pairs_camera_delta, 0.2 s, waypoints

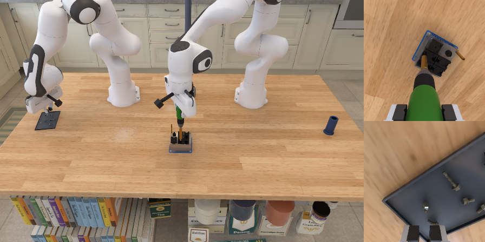R -693 -60 1485, 1 80 61, -44 55 -71, 10. L -6 -40 1168, 0 79 61, -45 -54 71, 35. Camera 894, 0 -79 -61

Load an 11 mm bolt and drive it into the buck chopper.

R: position x=+0 y=+2 z=+1 rotation rx=+0.0 ry=-0.8 rz=-0.6 | L: grip=-35
